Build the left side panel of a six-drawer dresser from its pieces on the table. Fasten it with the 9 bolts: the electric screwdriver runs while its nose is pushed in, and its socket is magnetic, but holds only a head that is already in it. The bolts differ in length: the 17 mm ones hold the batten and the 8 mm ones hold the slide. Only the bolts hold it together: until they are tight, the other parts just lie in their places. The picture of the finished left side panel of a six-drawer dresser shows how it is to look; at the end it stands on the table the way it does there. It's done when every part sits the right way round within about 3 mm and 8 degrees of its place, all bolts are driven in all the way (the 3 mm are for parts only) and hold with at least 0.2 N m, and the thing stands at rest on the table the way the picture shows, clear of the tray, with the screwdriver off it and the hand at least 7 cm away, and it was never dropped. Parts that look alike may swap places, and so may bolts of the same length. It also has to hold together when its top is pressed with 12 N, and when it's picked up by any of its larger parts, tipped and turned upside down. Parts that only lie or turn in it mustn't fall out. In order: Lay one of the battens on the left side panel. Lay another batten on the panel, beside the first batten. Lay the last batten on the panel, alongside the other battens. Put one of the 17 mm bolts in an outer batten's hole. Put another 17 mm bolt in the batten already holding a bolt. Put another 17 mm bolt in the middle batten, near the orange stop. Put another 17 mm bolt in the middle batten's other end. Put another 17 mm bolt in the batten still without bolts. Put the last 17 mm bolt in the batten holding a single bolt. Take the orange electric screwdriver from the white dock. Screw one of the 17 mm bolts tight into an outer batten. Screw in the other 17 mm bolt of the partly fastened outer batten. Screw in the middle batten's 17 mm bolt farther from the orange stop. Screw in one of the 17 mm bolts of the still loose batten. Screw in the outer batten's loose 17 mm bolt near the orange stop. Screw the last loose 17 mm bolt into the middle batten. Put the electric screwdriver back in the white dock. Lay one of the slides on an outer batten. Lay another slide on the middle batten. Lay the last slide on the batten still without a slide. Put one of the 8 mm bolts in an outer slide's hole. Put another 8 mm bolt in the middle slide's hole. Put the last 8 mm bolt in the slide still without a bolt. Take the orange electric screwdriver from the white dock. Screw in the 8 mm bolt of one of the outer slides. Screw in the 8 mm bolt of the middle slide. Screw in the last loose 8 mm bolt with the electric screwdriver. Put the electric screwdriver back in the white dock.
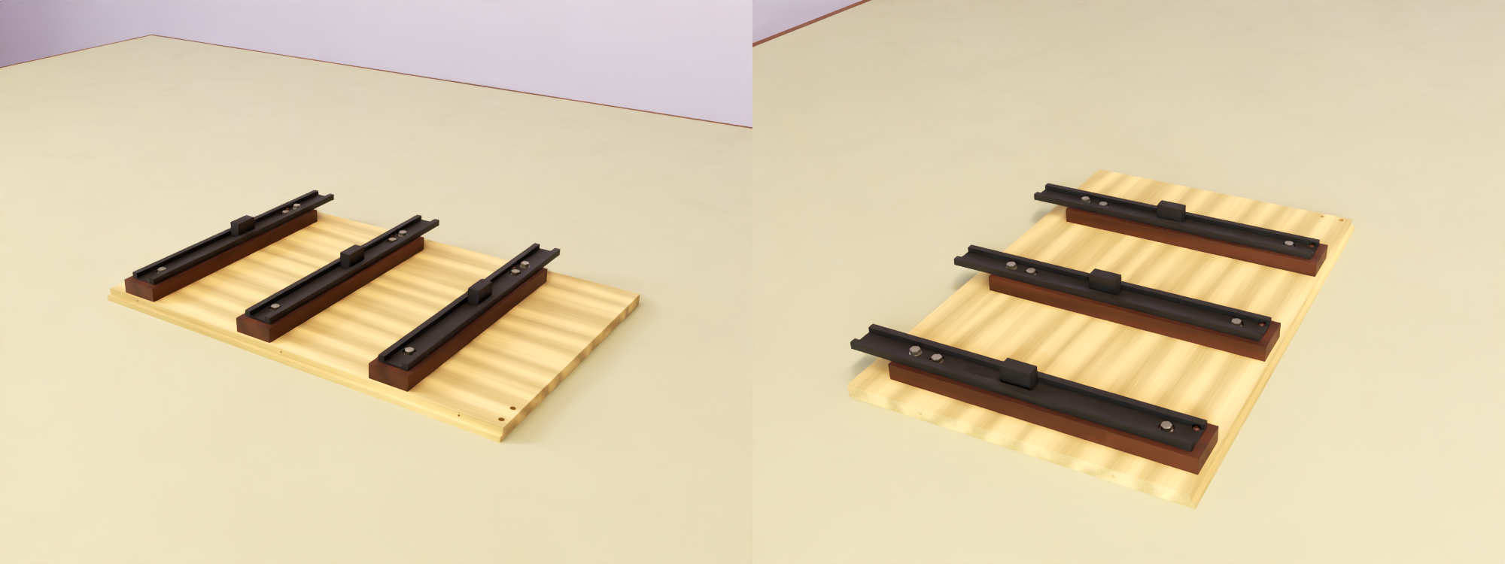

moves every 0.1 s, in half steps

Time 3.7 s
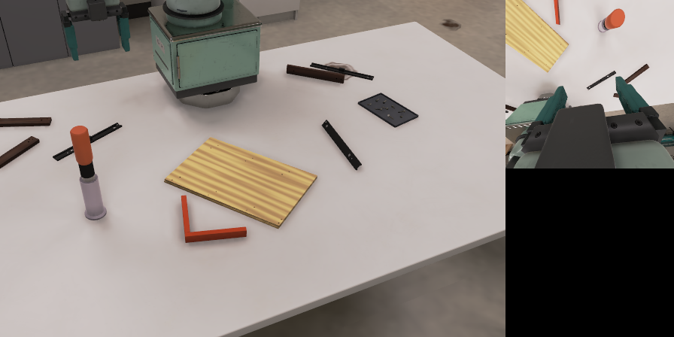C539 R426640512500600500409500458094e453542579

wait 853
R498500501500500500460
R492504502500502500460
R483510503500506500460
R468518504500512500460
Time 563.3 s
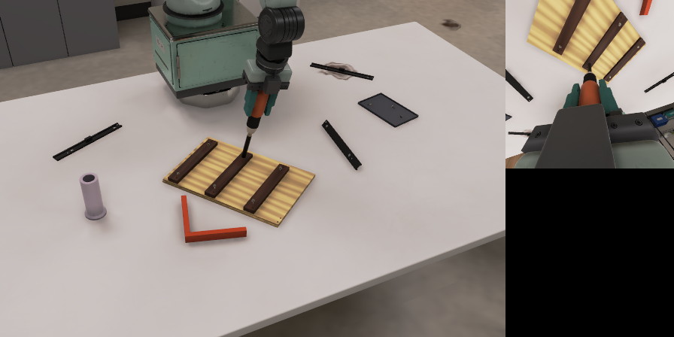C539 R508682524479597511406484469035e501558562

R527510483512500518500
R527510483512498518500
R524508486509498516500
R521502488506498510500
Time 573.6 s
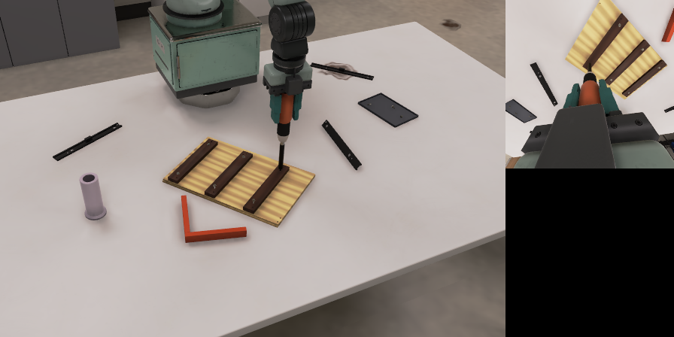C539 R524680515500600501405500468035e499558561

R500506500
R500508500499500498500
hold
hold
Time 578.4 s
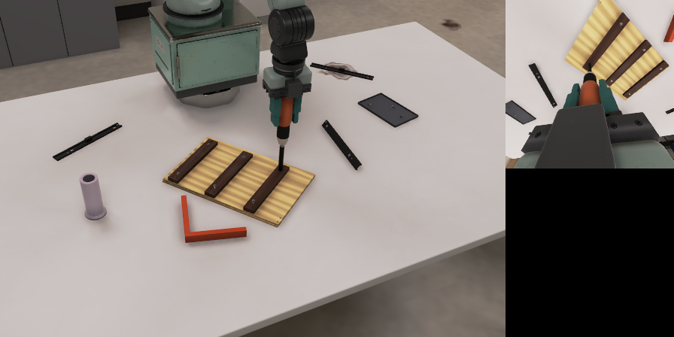C539 R523682515500600501405500468035e499559560

hold
hold
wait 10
R501506502
R500502500
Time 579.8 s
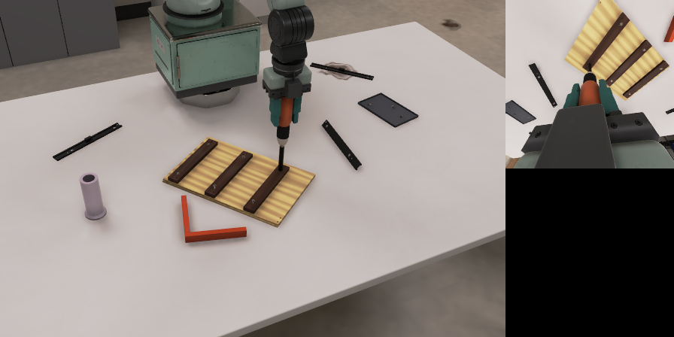C539 R523682515500600501405500468035e499559560

R496500493505500497500
R491500484512500493500
R486502478517500489500
R484504475518498488500
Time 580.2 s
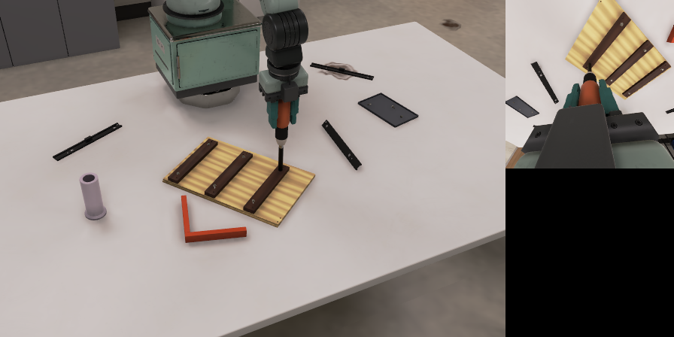C539 R522681512505599509406507468035e494561555

R484508472521500488500e457532446
R487512473521500488500
R484514472521500488500
R485514474521500488500
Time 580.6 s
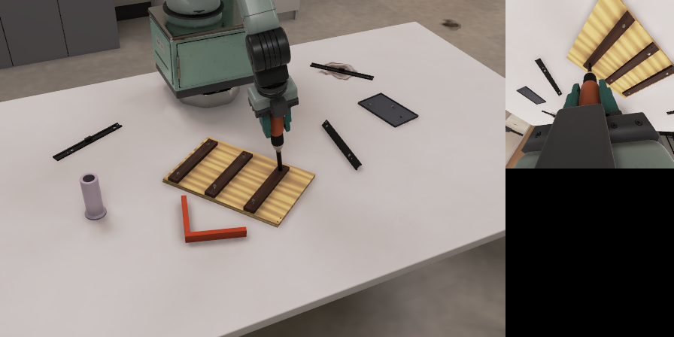C539 R518682506513596526407521470035e486569544

R487512477517502490500
R489510481514502492500
R493502488507500496500
R496494493
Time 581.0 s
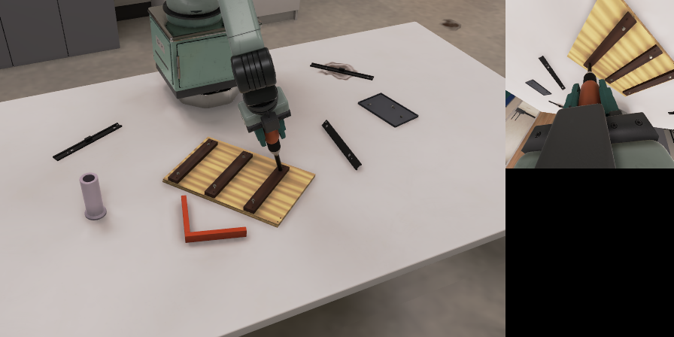C539 R516684502520591537408530474035e481576537

R498488497
R498488497
hold
hold
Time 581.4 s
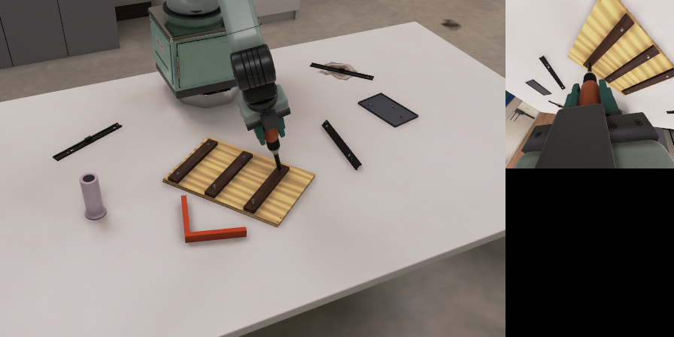C539 R516682502519591536408530473035e481575538

hold
hold
hold
hold
hold
hold
hold
hold
hold
hold
hold
hold
R500498500502500499500
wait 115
R499494498498500501500
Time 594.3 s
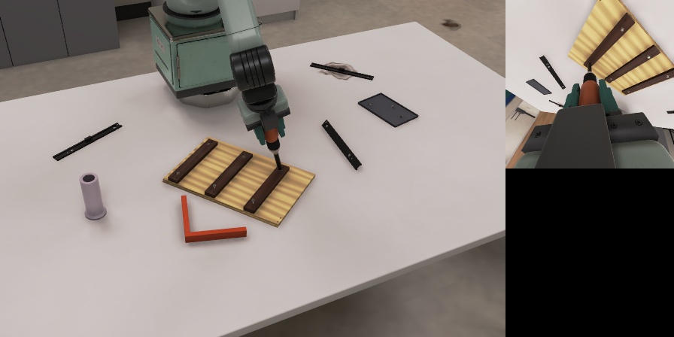C539 R516682502519591536408530474035e481575537

R496488493497500502500
R494480485493500504500
R491474475487500505500
R488468466480498509500
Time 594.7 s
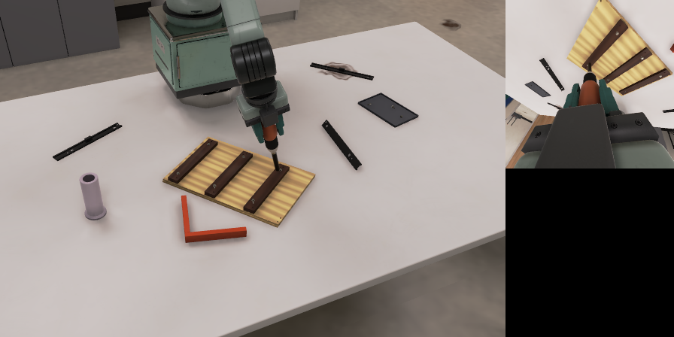C539 R515679499517594531408526472035e482573539

R484466459476498514500
R480472456472500516500
R477482455472500516500
R480492461476502514500
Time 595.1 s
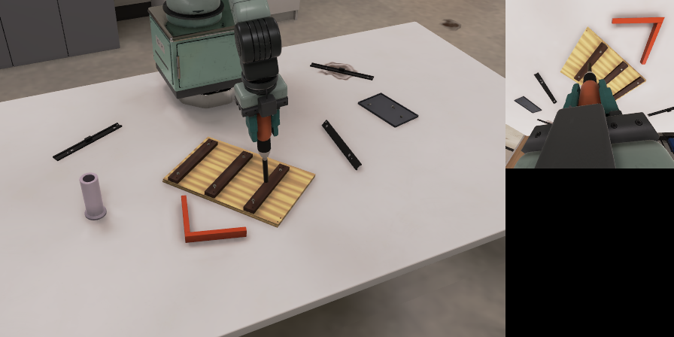C539 R510673489507599512406510468035e485567545

R487502468481502511500
R490506478486500508500
R495508487491500505500
R496508493
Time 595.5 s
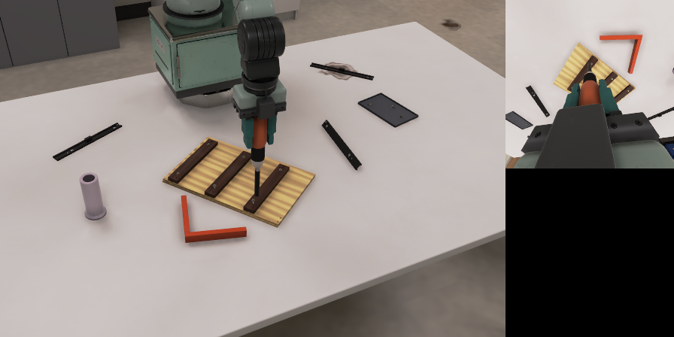C539 R508675484501600501405501468035e488567546

R499506498
hold
hold
hold
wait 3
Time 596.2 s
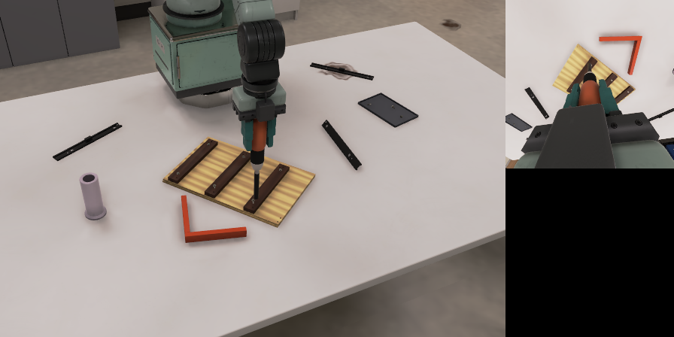C539 R508676484501600501405501468035e488568545

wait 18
R498498501
R497500502
R496502505
R497504506
R495506507
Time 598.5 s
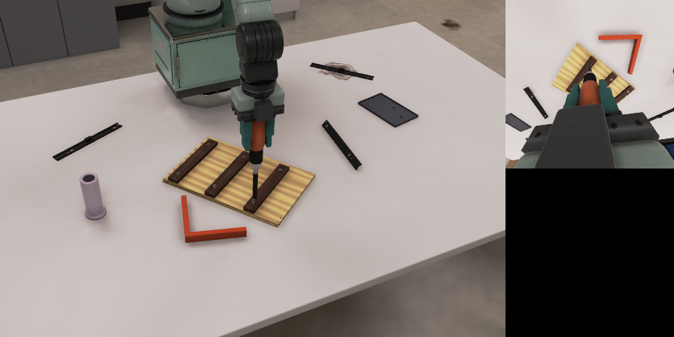C539 R507676485501600501405501468035e488567546

R494506506
R495506503
R498506501
R498504501
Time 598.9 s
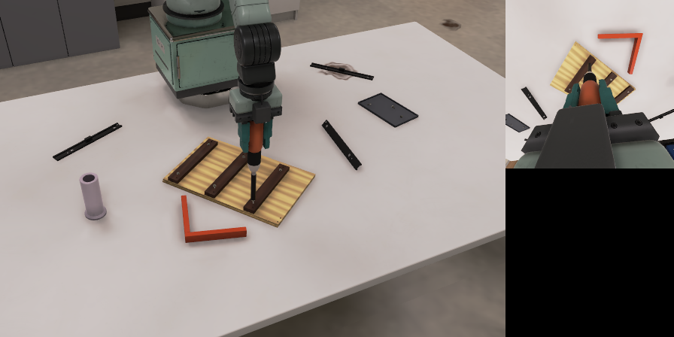C539 R507678486501600501405501468035e487567545

R500504500
hold
R502502499
hold
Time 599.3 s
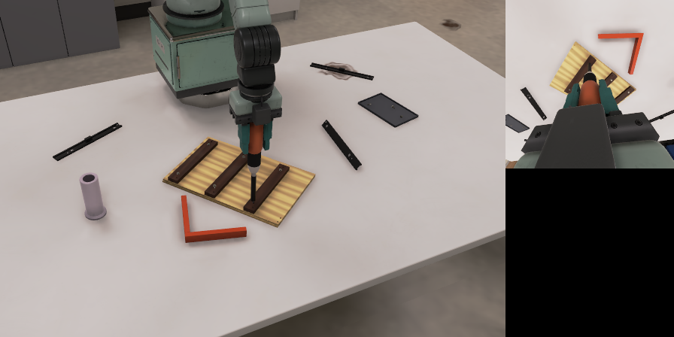C539 R507679486501600501405501468035e487568545

hold
hold
hold
hold
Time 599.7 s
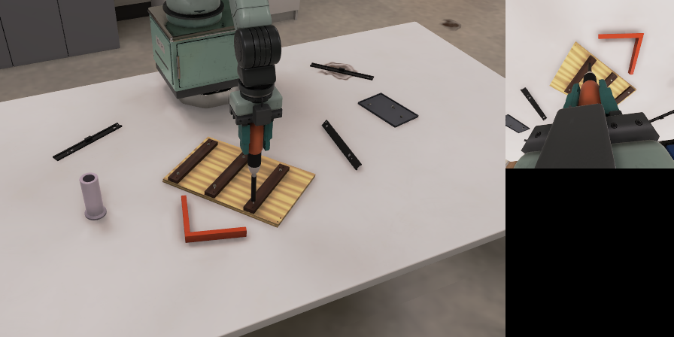C539 R507679486501600501405501468035e487568545

hold
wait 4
R500502500
R500508500
R500512500
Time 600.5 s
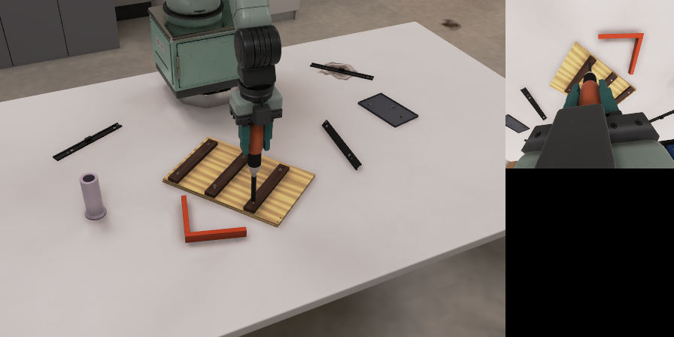C539 R507679486501600501405501468035e487568545

hold
hold
R498508501
hold
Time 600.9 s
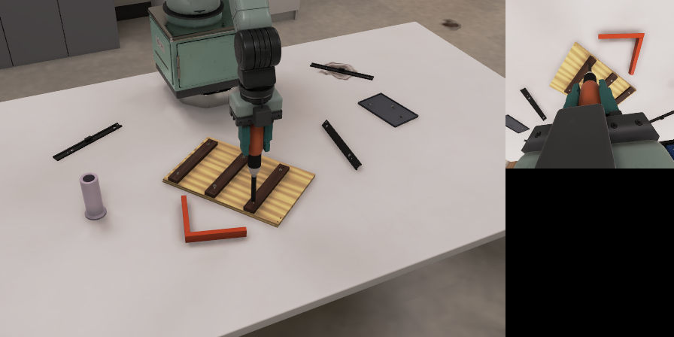C539 R507680485501600501405501468035e487569544

R499510503
hold
R500508500
R500508500
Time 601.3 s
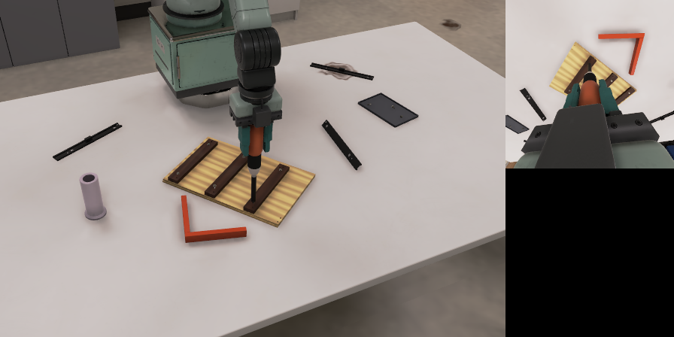C539 R507680486501600501405501468035e488569544

hold
R501510502
hold
hold
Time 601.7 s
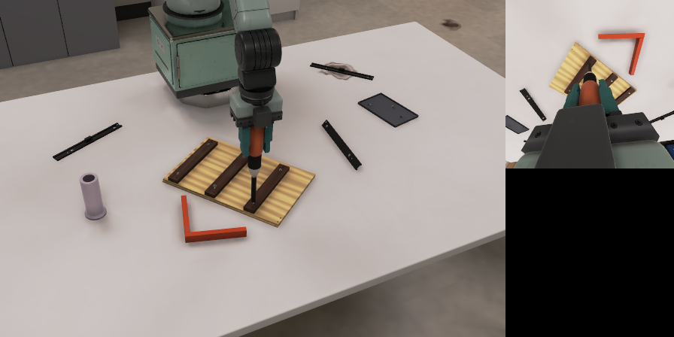C539 R507680486500600501405501468035e488569544

R498508501
R498510501
hold
hold
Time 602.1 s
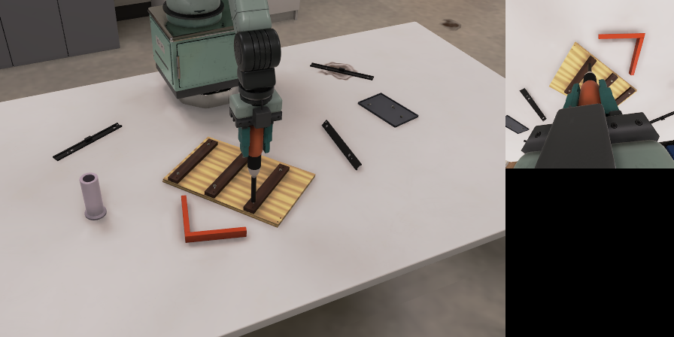C539 R507681485501600501405501468035e488569544

hold
hold
hold
R500510500
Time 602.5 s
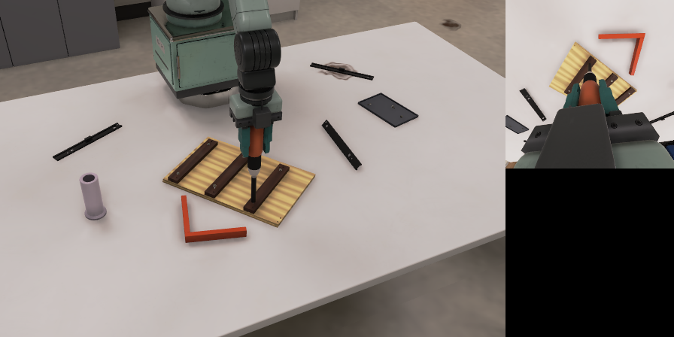C539 R507681485501600501405501468035e488569544

hold
hold
hold
hold
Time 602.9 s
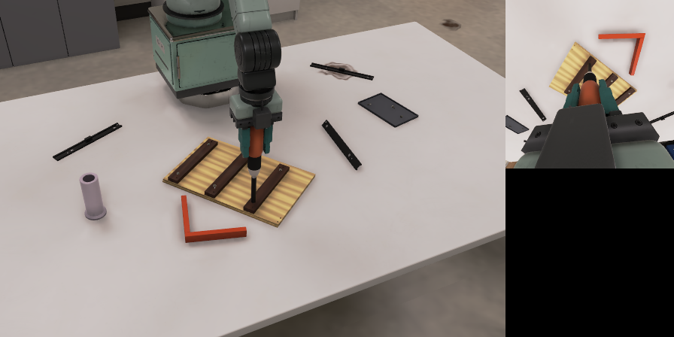C539 R507681485500600501405501468035e488569544

hold
R499510503
hold
hold
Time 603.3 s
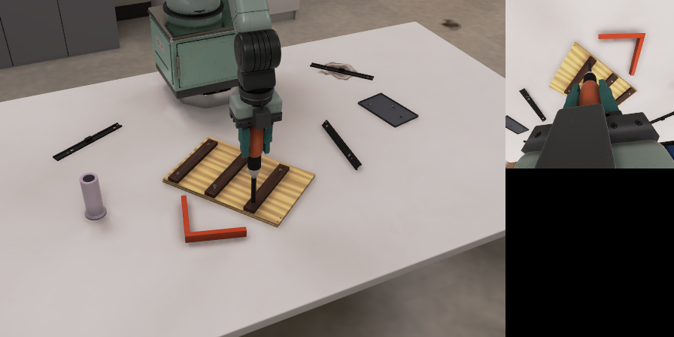C539 R507681486501600501405501468035e488569544

hold
hold
hold
R500510500
